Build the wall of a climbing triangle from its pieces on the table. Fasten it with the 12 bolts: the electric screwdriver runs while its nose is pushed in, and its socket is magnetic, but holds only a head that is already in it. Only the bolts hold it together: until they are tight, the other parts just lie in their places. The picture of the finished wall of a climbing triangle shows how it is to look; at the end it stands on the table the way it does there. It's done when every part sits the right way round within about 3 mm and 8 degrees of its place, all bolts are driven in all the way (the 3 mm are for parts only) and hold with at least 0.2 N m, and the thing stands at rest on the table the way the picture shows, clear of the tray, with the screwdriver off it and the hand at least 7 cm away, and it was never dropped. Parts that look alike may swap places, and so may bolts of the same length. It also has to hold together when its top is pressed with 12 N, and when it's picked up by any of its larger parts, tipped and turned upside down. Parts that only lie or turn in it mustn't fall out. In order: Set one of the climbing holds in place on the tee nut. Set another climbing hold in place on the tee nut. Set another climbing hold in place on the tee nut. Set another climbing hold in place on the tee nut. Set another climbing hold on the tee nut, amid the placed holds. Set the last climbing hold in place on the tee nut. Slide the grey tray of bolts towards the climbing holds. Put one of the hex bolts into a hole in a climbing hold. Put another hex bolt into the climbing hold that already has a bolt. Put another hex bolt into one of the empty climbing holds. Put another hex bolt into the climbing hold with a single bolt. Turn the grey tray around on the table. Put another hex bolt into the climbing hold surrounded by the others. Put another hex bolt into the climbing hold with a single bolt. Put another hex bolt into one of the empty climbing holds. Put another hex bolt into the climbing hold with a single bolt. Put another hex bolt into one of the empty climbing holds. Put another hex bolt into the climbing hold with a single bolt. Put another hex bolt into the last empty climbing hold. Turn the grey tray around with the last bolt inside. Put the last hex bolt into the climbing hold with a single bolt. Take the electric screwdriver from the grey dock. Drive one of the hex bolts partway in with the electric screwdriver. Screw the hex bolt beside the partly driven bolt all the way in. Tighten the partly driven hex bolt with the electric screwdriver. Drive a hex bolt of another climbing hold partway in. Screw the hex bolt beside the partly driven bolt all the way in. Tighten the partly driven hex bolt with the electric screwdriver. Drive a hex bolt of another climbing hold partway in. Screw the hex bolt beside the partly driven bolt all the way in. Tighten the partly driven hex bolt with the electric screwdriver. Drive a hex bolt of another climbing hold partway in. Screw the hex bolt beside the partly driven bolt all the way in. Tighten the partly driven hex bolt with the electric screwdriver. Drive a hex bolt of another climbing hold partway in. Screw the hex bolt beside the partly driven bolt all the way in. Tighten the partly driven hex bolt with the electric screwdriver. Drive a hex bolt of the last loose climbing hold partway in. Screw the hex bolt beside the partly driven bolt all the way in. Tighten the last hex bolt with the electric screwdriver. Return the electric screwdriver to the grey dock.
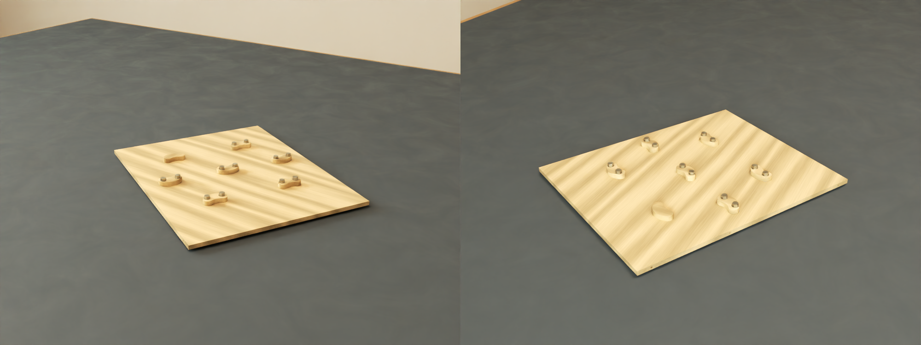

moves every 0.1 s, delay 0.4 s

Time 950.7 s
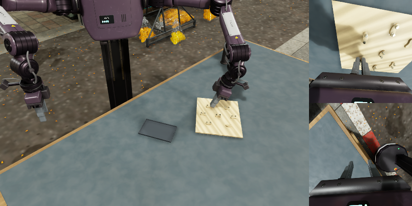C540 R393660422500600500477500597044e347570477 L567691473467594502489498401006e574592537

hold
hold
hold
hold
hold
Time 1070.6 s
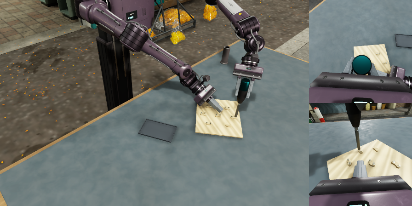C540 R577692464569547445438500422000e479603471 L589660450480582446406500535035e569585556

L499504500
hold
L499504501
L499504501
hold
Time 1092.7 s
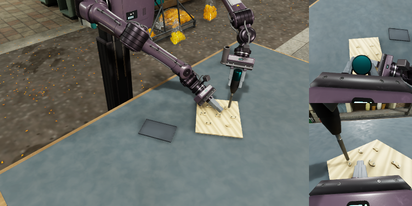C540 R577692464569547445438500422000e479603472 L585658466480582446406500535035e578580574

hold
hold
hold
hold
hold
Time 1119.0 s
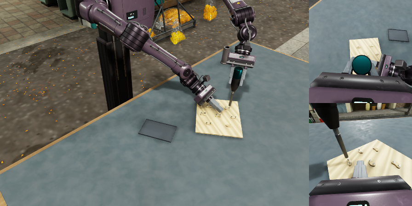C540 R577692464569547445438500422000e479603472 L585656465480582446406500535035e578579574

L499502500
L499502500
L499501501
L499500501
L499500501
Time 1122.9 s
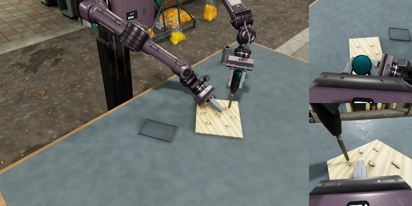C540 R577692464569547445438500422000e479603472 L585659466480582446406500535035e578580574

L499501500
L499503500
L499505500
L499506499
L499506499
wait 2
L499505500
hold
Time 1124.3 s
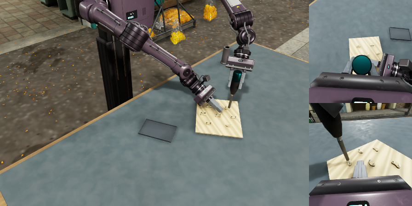C540 R577692464569547445438500422000e479603472 L585660466480582446406500535035e578581573

hold
hold
L499505501
L500505501
L500502500
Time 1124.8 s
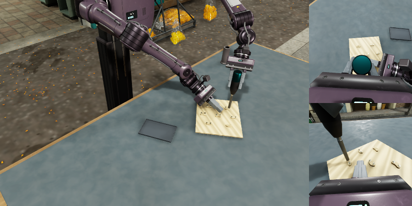C540 R577692464569547445438500422000e479603472 L585660466480582446406500535035e578581573

L499498499
L499498499
hold
L499500500
hold
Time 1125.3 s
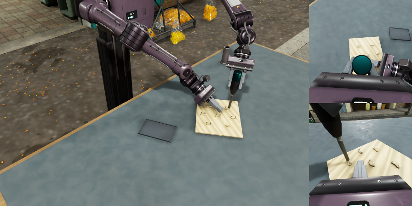C540 R577692464569547445438500422000e479603472 L585660466480582446406500535035e578581574

hold
hold
hold
hold
hold
hold
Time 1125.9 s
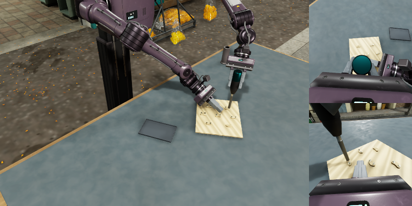C540 R577692464569547445438500422000e479603472 L585659466480582446406500535035e578580574

hold
hold
hold
hold
hold
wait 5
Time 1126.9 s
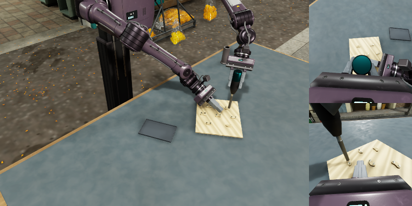C540 R577692464569547445438500422000e479603472 L585659466480582446406500535035e578580574

hold
hold
hold
hold
hold
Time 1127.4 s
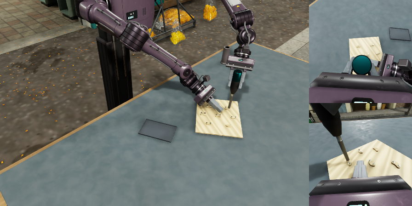C540 R577692464569547445438500422000e479603472 L585659466480582446406500535035e578580574

hold
hold
hold
hold
L499498500
L499495500
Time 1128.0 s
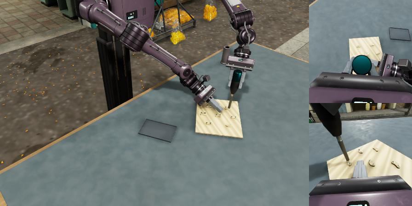C540 R577692464569547445438500422000e479603472 L585659466480582446406500535035e578580574

L500492500
L499491499
L496493500
L492496501
L491497501
L490497502
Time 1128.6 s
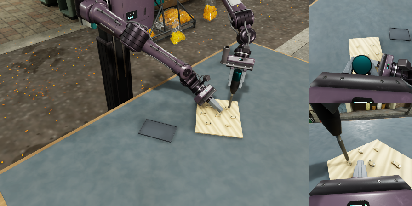C540 R577692464569547445438500422000e479603472 L585658466480582446406500535035e578580574

L493497501
hold
L499499500
hold
hold
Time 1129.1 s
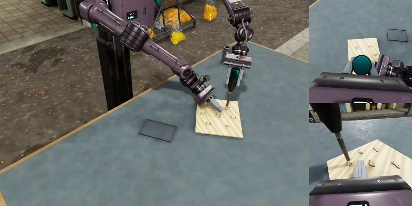C540 R577692464569547445438500422000e479603472 L582656466480582446406500535035e578579576

hold
hold
hold
hold
hold
hold
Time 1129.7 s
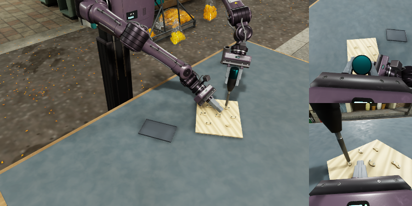C540 R577692464569547445438500422000e479603472 L581656466480582446406500535035e578579576

hold
hold
hold
hold
hold
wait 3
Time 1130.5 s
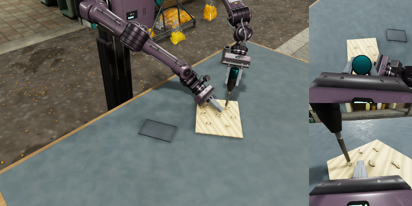C540 R577692464569547445438500422000e479603472 L581656466480582446406500535035e578579576

hold
hold
hold
hold
hold
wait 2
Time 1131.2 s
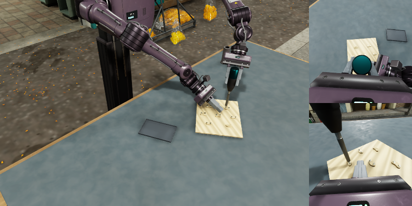C540 R577692464569547445438500422000e479603472 L581656466480582446406500535035e578579576

hold
hold
hold
hold
hold
hold
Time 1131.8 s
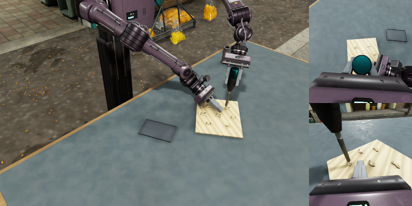C540 R577692464569547445438500422000e479603472 L581656466480582446406500535035e578579576

hold
L499500500
L499501500
L499502501
L499502501
L499501500
L499501500
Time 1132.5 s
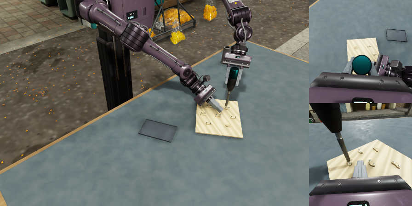C540 R577692464569547445438500422000e479603472 L581656466480582446406500535035e578579576

L499501500
L499502500
L499502500
hold
L499501501
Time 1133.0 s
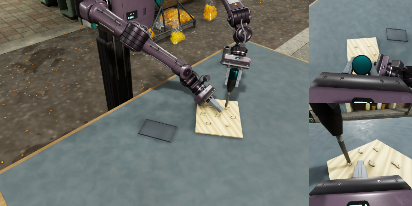C540 R577692464569547445438500422000e479603472 L581658466480582446406500535035e578580576

hold
hold
hold
hold
hold
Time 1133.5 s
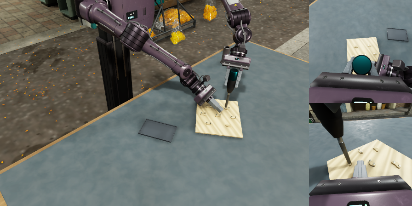C540 R577692464569547445438500422000e479603472 L581658466480582446406500535035e578580576

hold
hold
hold
hold
hold
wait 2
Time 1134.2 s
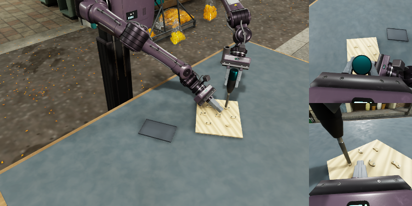C540 R577692464569547445438500422000e479603472 L581658466480582446406500535035e579580576

hold
hold
hold
hold
hold
hold
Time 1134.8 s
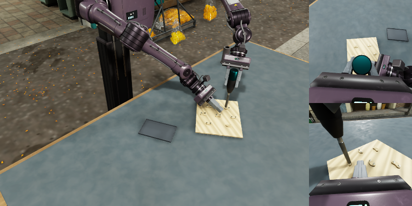C540 R577692464569547445438500422000e479603472 L581658466480582446406500535035e579580576

hold
hold
hold
hold
hold
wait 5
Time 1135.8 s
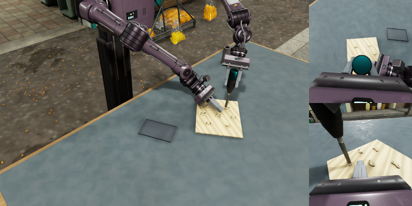C540 R577692464569547445438500422000e479603472 L581658466480582446406500535035e579580576

hold
L499503500
L499505500
L499506500
L499506500
L499506500
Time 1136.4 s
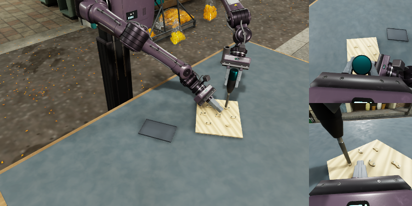C540 R577692464569547445438500422000e479603472 L581658466480582446406500535035e579580576

L499504500
hold
L499504501
hold
L499505500
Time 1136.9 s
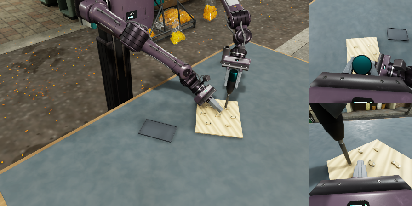C540 R577692464569547445438500422000e479603472 L581660466480582446406500535035e578581575

hold
hold
hold
L499505500
hold
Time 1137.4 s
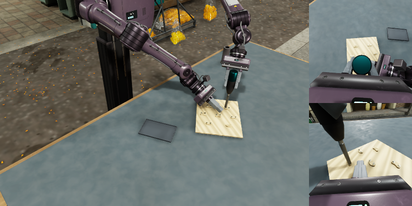C540 R577692464569547445438500422000e479603472 L581660466480582446406500535035e579581575

L499504500
hold
hold
hold
L499505500
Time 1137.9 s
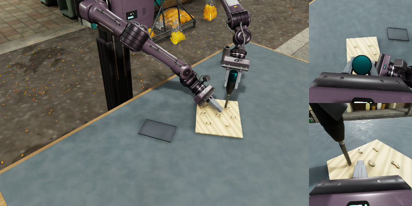C540 R577692464569547445438500422000e479603472 L581660466480582446406500535035e578581575

hold
hold
hold
hold
hold
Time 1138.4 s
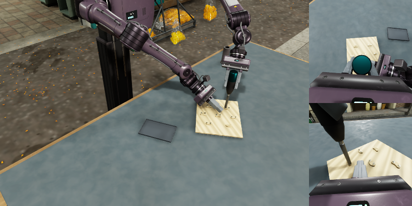C540 R577692464569547445438500422000e479603472 L581660466480582446406500535035e578581575

hold
hold
hold
hold
hold
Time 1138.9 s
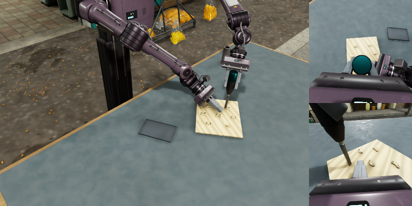C540 R577692464569547445438500422000e479603472 L581660466480582446406500535035e578581575

L499504500
hold
L498504500
hold
hold
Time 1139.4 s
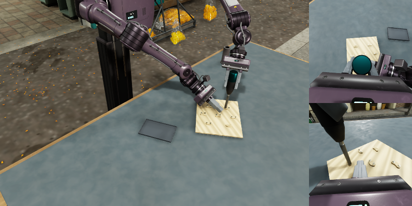C540 R577692464569547445438500422000e479603472 L581660466480582446406500535035e578581575

L499504500
hold
hold
L498505499
hold
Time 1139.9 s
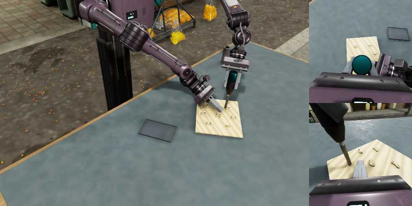C540 R577692464569547445438500422000e479603472 L581661466480582446406500535035e578581575

hold
L499504499
hold
L499504500
hold
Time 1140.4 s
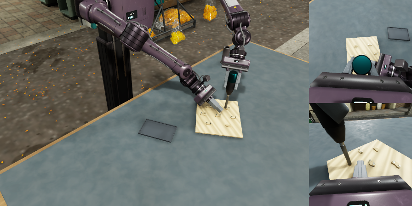C540 R577692464569547445438500422000e479603472 L581661466480582446406500535035e578581575

hold
hold
hold
L499500500
L498497500
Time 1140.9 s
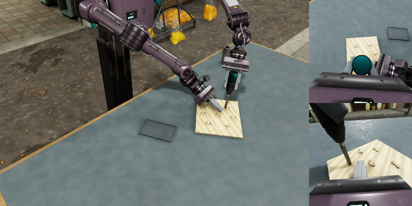C540 R577692464569547445438500422000e479603472 L581661466480582446406500535035e578581575

L498498500
Le498497496
hold
hold
hold
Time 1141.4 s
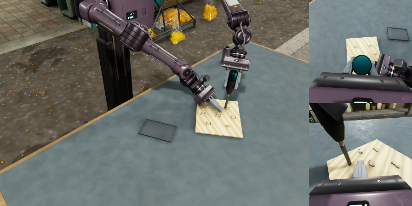C540 R577692464569547445438500422000e479603472 L581660466480582446406500535035e578581575

hold
hold
hold
hold
hold
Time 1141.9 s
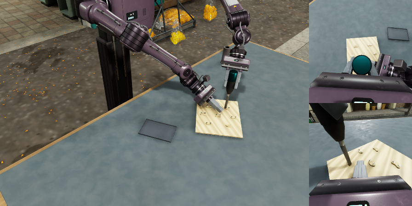C540 R577692464569547445438500422000e478603471 L581660466480582446406500535035e578580575

hold
hold
hold
hold
hold
hold
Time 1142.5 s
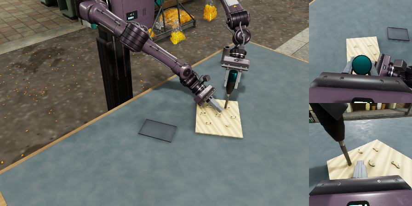C540 R577692464569547445438500422000e478603471 L581660466480582446406500535035e578580575

hold
hold
hold
hold
hold
hold
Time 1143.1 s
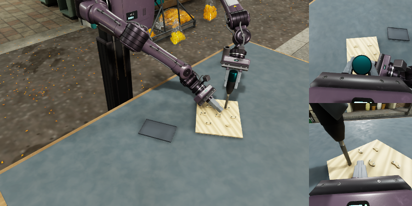C540 R577692464569547445438500422000e478603471 L581660466480582446406500535035e578580575

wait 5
L499499500
L499497500
L499494500
L499491499
L499488499
L502492499
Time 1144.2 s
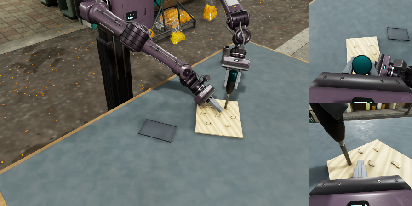C540 R577692464569547445438500422000e478603471 L581660466480582446406500535035e578580575

L506496499
L508499498
L508499498
L506500499
L502501500
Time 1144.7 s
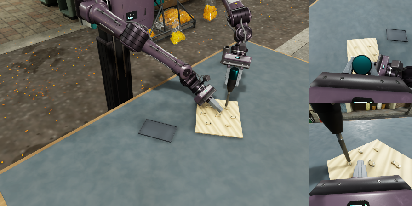C540 R577692464569547445438500422000e478603471 L582657466480582446406500535035e578578575

L500501500
L499501500
L499502500
L499502500
L499502500
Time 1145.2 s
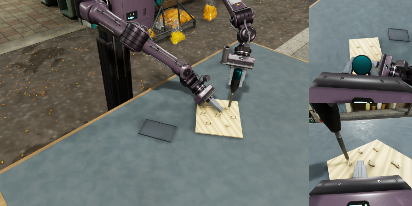C540 R577692464569547445438500422000e478603471 L585657465480582446406500535035e578579574

L499502500
L499502500
L499504501
L499504500
L499506500
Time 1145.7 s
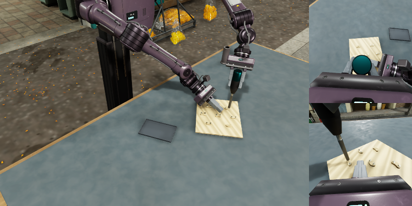C540 R577692464569547445438500422000e478603471 L585659465480582446406500535035e578580574

hold
L499505500
hold
L499505500
hold
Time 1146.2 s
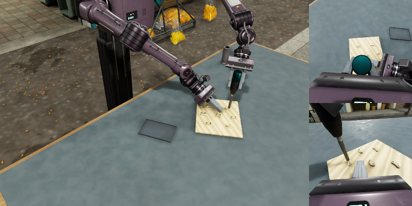C540 R577692464569547445438500422000e479603471 L585660466480582446406500535035e578580573

hold
hold
L499505501
hold
hold
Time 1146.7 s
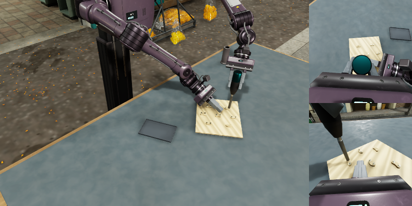C540 R577692464569547445438500422000e479603471 L585660465480582446406500535035e578580573

hold
L499505500
hold
hold
hold
